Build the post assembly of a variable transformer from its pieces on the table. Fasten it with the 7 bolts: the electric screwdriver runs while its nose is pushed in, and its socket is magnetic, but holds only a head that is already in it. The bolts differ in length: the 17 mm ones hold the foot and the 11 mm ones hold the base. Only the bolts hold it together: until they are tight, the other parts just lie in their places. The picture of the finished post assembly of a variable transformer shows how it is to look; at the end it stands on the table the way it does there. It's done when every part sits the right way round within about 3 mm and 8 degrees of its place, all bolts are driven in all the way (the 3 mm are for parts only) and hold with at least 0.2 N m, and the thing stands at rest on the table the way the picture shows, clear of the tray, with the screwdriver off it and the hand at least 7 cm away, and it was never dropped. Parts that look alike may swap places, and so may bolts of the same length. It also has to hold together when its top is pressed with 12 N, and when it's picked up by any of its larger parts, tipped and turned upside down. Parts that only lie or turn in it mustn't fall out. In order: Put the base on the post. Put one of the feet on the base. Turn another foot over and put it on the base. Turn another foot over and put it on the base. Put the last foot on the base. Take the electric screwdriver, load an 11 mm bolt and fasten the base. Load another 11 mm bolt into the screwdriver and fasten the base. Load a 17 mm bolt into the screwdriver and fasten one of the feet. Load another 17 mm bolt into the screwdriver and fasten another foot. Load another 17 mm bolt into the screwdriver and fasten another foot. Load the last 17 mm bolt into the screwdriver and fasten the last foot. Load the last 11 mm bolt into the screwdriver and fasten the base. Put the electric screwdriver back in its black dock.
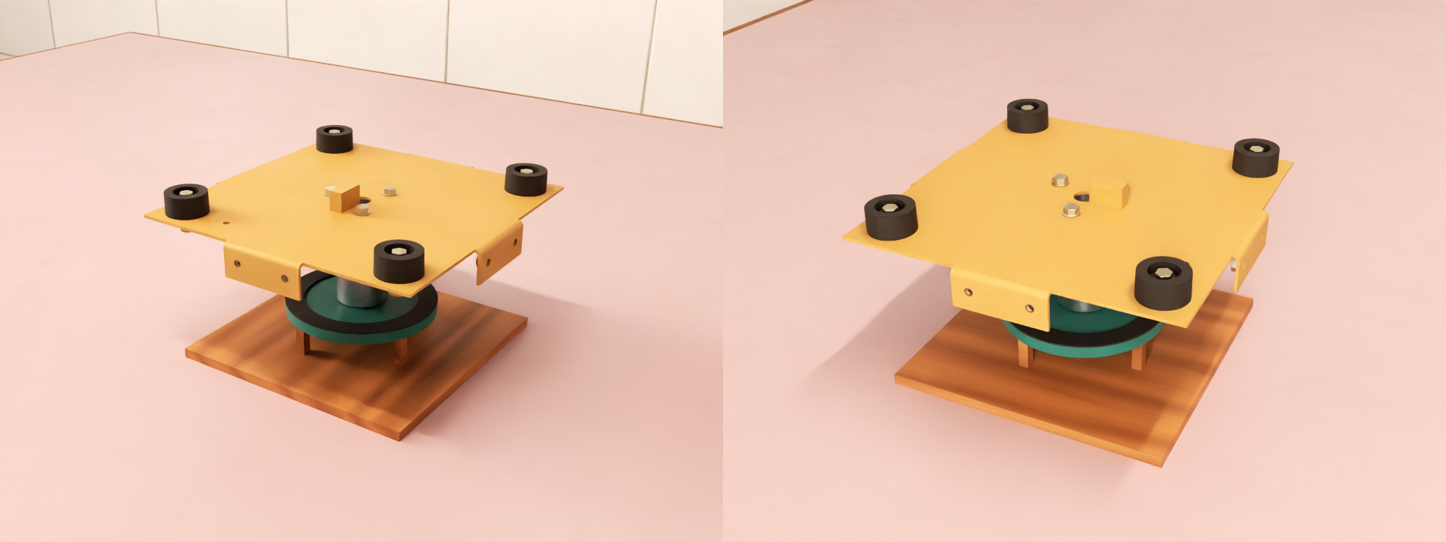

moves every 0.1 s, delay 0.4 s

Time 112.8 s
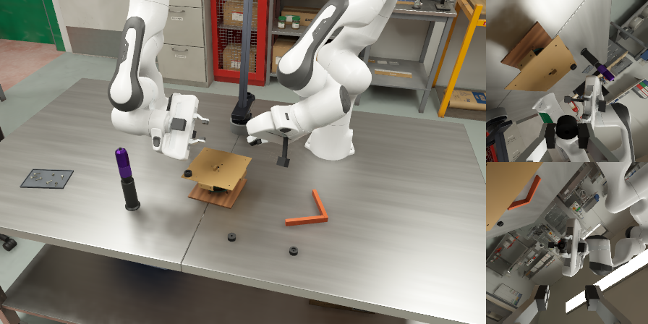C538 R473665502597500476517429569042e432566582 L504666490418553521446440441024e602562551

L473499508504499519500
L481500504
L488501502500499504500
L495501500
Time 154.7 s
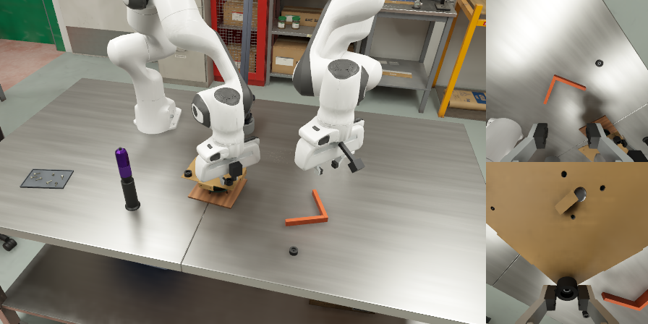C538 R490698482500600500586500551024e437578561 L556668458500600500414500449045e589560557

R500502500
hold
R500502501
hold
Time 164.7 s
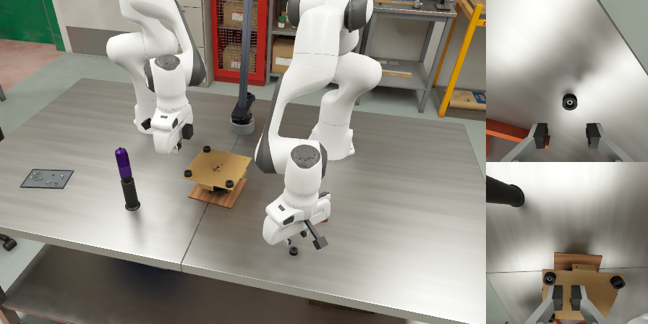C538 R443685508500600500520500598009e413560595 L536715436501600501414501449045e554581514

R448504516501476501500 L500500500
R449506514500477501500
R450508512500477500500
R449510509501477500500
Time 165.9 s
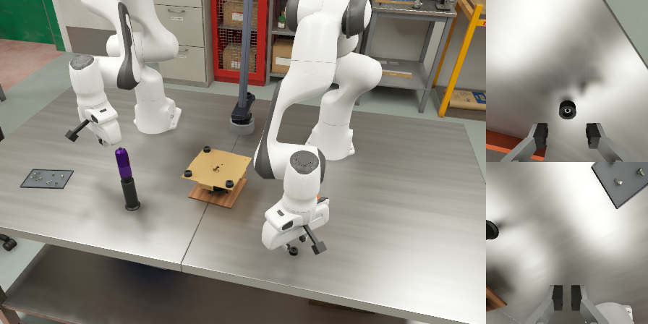C538 R381694524501600500426501567009e398560605 L536717436500600500414500449045e554582513

R475508499500491501500
R481506498500493501500
R484506499500493501500
R484506499500494501500
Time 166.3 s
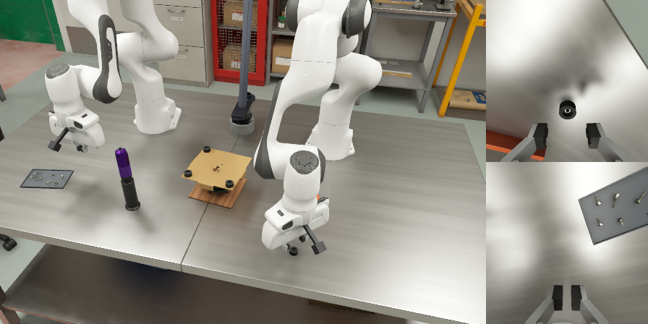C538 R362701524501600500409501541009e398562590 L536717436500600500414500449045e554582513

R484506499500494501500e492504490
R484506500501494501500e483504496
R485505500500494500500e480503500
R486505500499494500500e480504501
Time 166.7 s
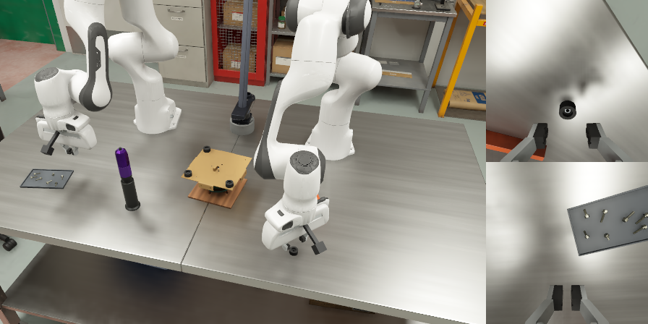C538 R354704524501600500404501529009e399564580 L536717436500600500414500449045e554582513

R486505500499495500500e480504502
R486505500500495500500e480504502
R486505499500495500500e481505503
R486505500499495500500
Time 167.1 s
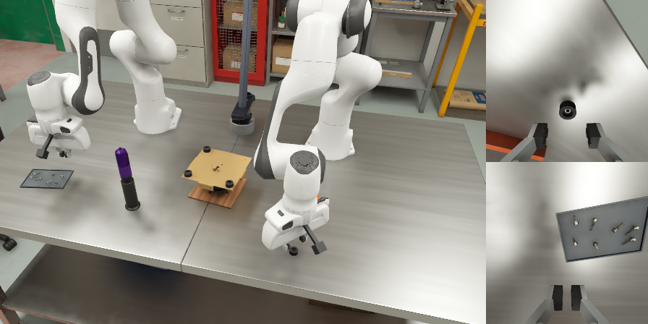C538 R348706524500600500402500521009e394566579 L536717436500600500414500449045e554582513

R484509500499493500500
R480515500500489500500
R481519501500489499500e462515505
R488517500
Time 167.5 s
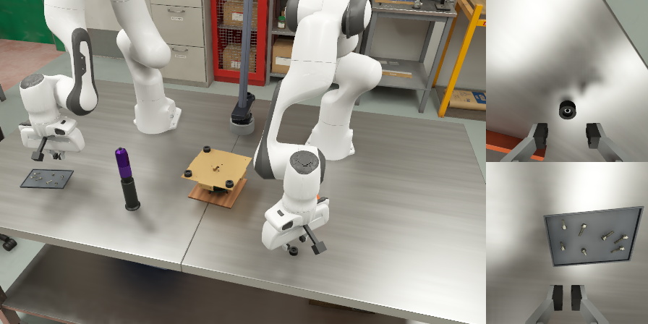C538 R342708524500600501401500513009e385567579 L536717436500600500414500449045e554582513

R495512499499498500500e483509500
R499506499
L500500500
R501500500
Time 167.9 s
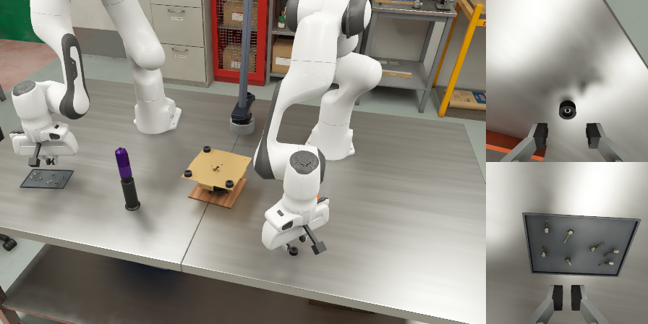C538 R335714524500600501400500499009e374572580 L536717436500600500414500449045e554582513

hold
hold
hold
hold
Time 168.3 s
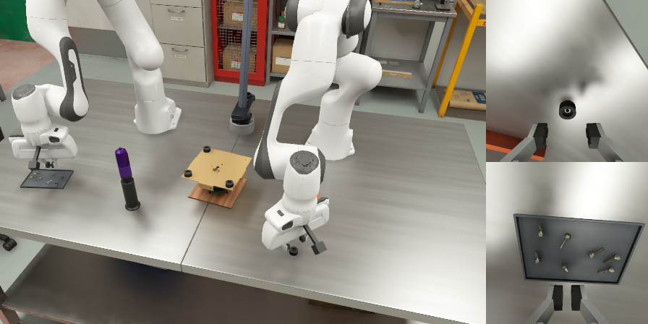C538 R334717523500600500400500498009e369574580 L536717436500600500414500449045e554582513

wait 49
R500501500 L500501500
R500504501500501500500 L500505499
R500507501 L500509499
R500510500e489507498 L500512499
R499512500 L500513499
R500511501 L500512500
R500507500e492505500 L500509501
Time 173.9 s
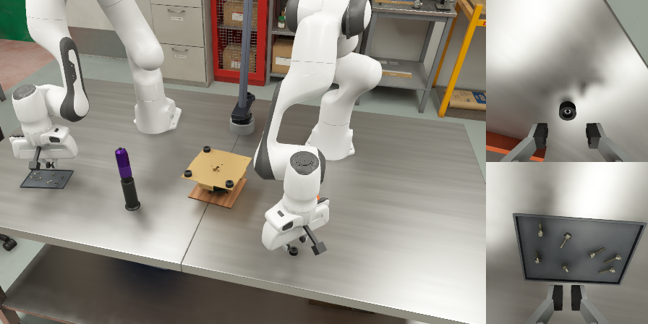C538 R334717524500600500400500498009e369575579 L536718436500600500414500449045e554583513

R500504500 L499504500
Re495502503 L500502500500500500460
R501501500 L500500500500500500460
R500502501e495502503 L499500501500500500460
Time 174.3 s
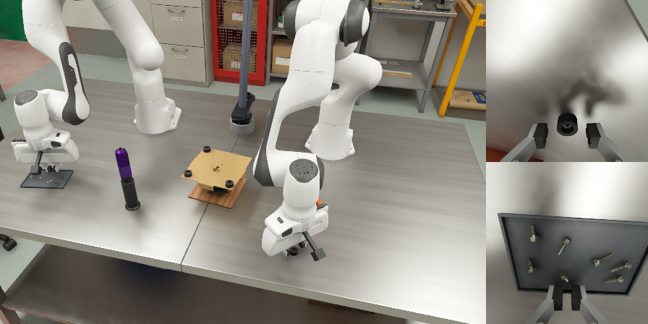C538 R334722524500600500400500499009e365578578 L536723436500600501414501449045e553586510

L500500500500500500460
L500500500500500500472
hold
R500500500500500500491
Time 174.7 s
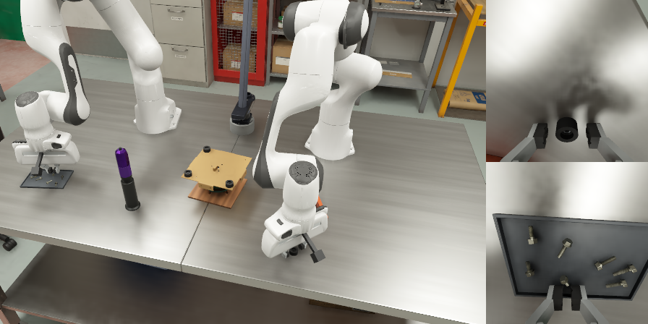C538 R334723524500600500400500499009e363579579 L536724436500600500414500449042e552587509

hold
hold
hold
hold
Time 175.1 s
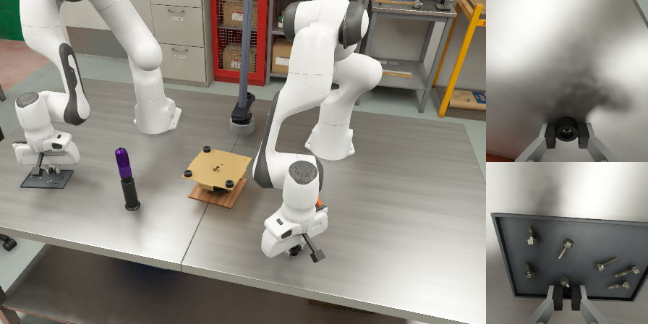C538 R334723524500600500400500499009e362579579 L536724436500600500414500449024e552587509

hold
hold
hold
hold
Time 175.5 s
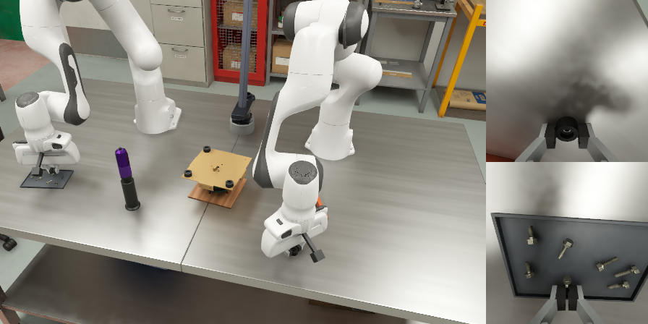C538 R334723524500600500400500499003e362579579 L536724436500600500414500449024e552587509

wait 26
L500498500
L500493500
L499486501
L496477507
L492472516
L487475529
L483482540
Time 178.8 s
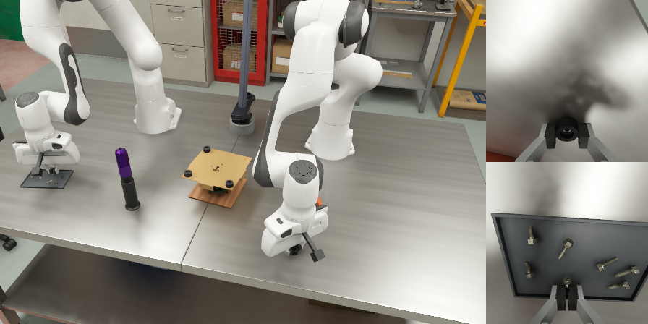C538 R334723524500600500400500499003e362579579 L536723436500600500414500449024e552586510

L481485545
L481486545
L482487545
L482488545
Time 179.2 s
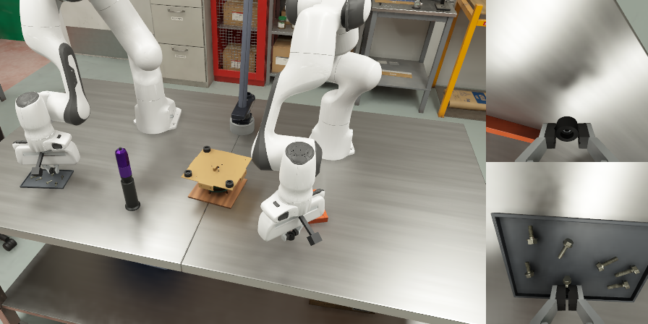C538 R334723524500600500400500499003e362579579 L532713443500600500414500449024e555578519

L482487544
L481487544
L481487544
L481487544
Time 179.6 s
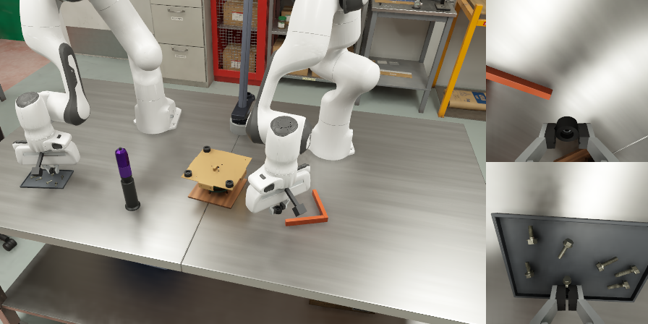C538 R334723524500600500400500499003e362579579 L524706465500600500414500449024e559568534

L481487544
L480487545
L479486545
L480487544
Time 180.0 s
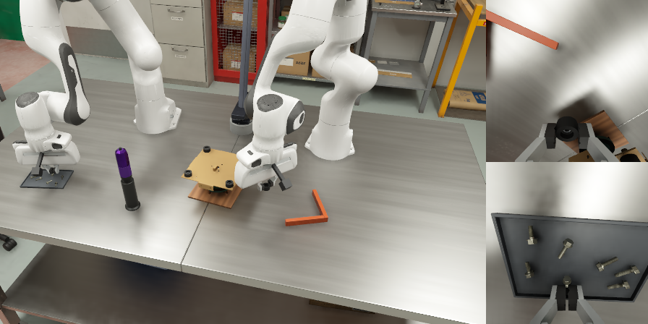C538 R334723524500600500400500499003e362579579 L516701481500600499414500449024e564565542

L482494540
L486502532
L491508518
L496510507
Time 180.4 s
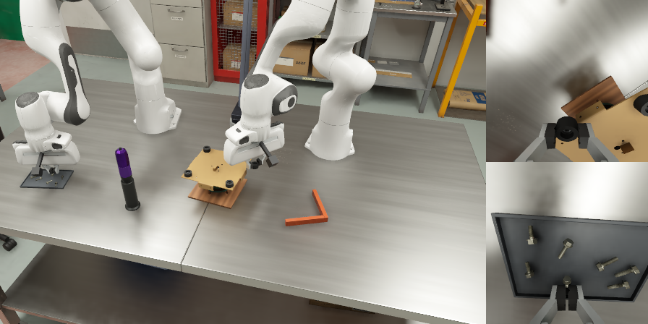C538 R334723524500600500400500499003e362579579 L508695501500600499414500448024e571561550

hold
hold
L500500500
hold
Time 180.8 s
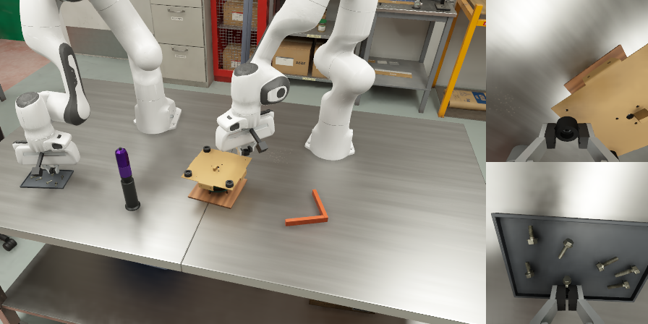C538 R334723524500600500400500499003e362579579 L502695514501600500414500449024e572561554

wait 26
L500502499
L499503498
L500504499
L500504500
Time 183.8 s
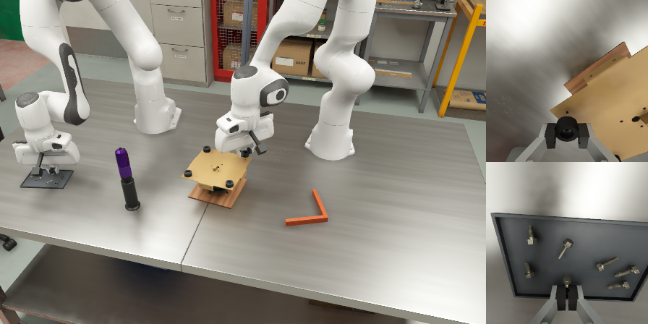C538 R334723524500600500400500499003e362579579 L502697515500600500414500449024e570561553

L501505500
L501504499
L500503499
L500502500
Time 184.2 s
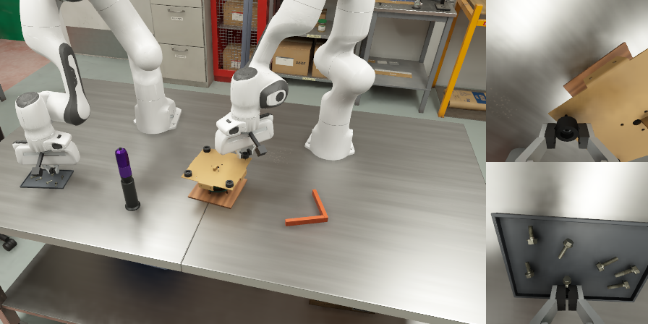C538 R334723524500600500400500499003e362579579 L502698514500600500414500449024e569562552

L500502500
L500502500
L500502500
hold
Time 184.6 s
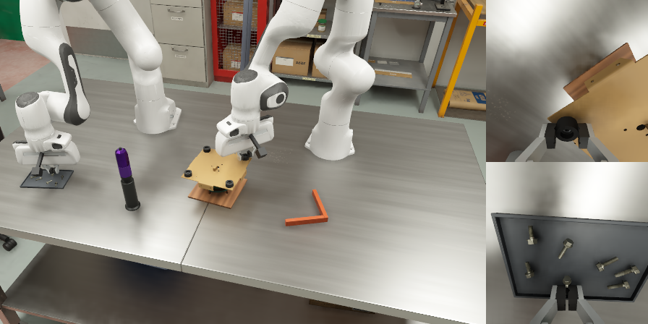C538 R334723524500600500400500499003e362579579 L502700514500600500414500449024e567562552

L500501501
L500502501
hold
L500500500500500500514
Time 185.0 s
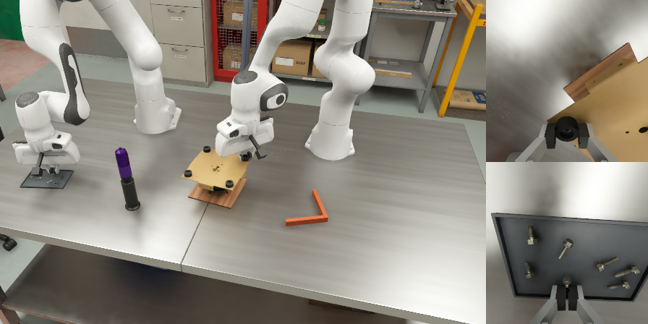C538 R334723524500600500400500499003e362579579 L502700514500600500414500449024e566562551

hold
hold
hold
hold
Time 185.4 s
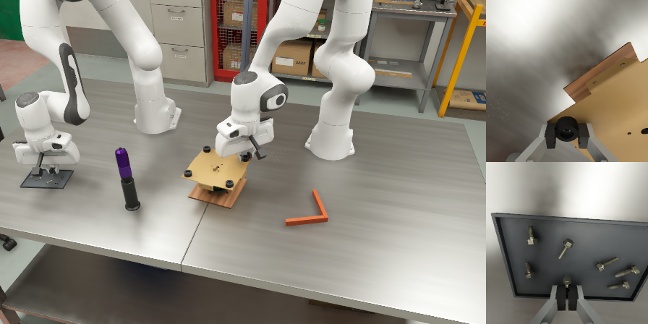C538 R334723524500600500400500499003e362579579 L502701514500600500414500449024e566562551

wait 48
L500499500
L500494500
L499487500500501500500
L493477498500503500500
L484471495500505500520
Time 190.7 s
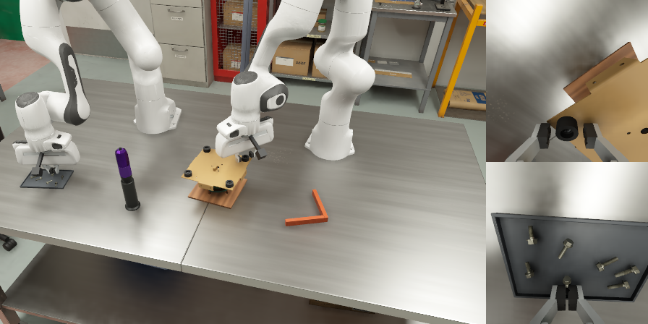C538 R334723524500600500400500499003e362579579 L502701514500600500414500449038e566562551

L470473490500507500500
L460479486500510499500
L455483484500512499500
L454483484500512500500
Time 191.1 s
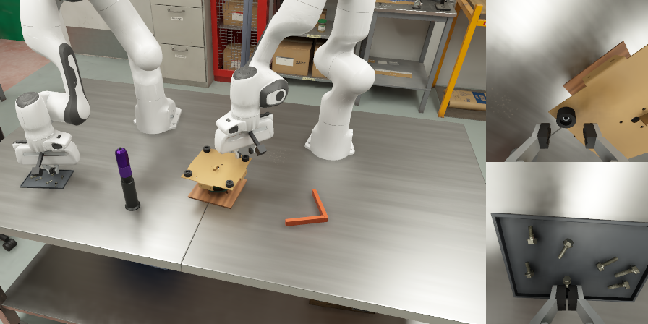C538 R334723524500600500400500499003e362579579 L501695514500600500413500451038e570561553

R499500500 L455483484500512501500
L454483484500512501500
L454483485500512501500
L454483486500512501500
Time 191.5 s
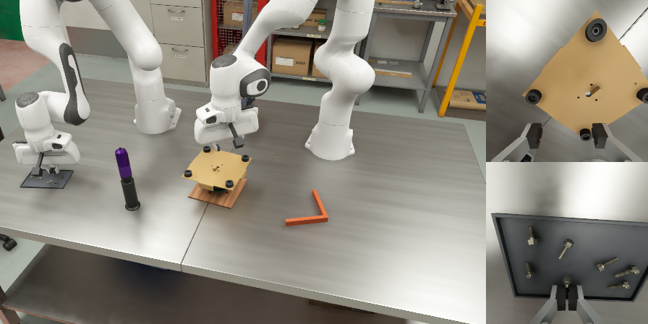C538 R334723524500600500400500499003e362579579 L483684508501600500406501465058e564563551

L455483485499512501500
L455484485499512501500e473514493
L454484484500512501500
L453485482500512500500
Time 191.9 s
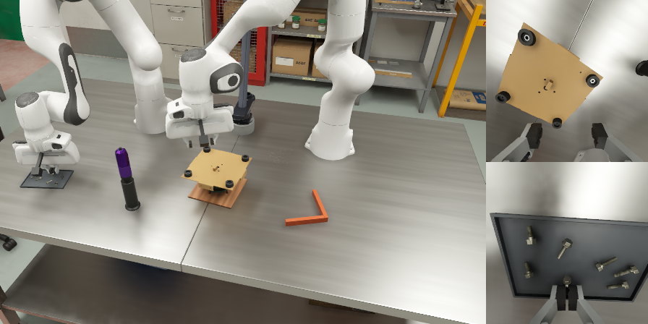C538 R334723524500600500400500499003e362579579 L465678502501600501402501481058e556566548

L454485482500512501500
L455485484500512501500
L456484484499511501500
L457487485499511501500
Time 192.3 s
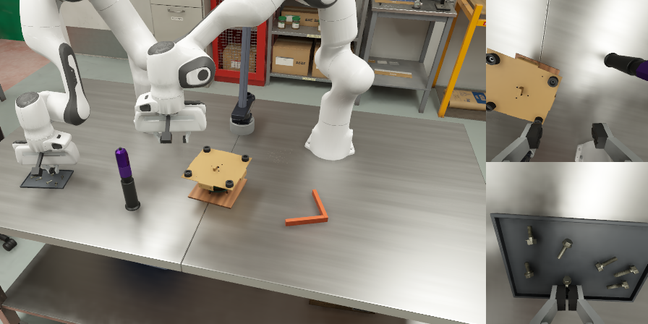C538 R334723524500600500400500499003e362579579 L446671495501600500400501500058e544572544

L461493487500511501500
L468501489500509501500
L480508493500505501500
L491511498
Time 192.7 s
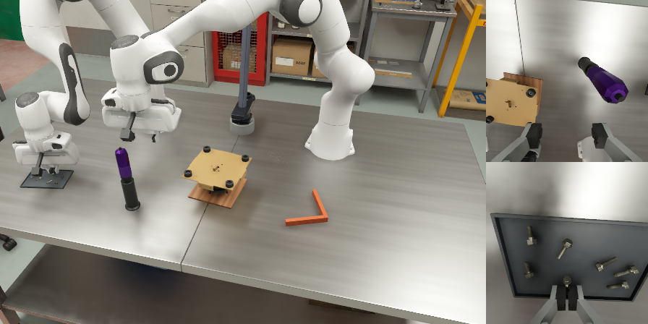C538 R334723524500600500400500499003e362579579 L424663487501600500402501520058e528587537

L498507499
L499502500
hold
hold
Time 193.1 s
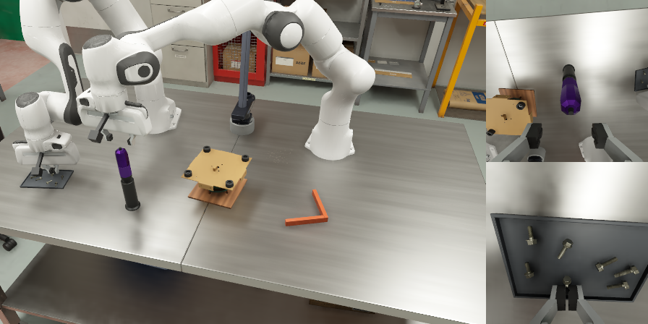C538 R334723524500600500400500499003e362579579 L413663483501600501405501531058e521597533

hold
hold
hold
hold
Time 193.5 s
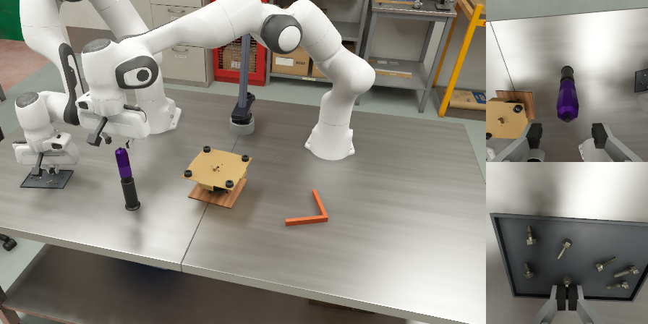C538 R334723524500600500400500499003e362579579 L412665483500600500405500531058e520598533

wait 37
L500501500
L501504500
L501508500
L500511500
L500513500
L500514500
L500514500
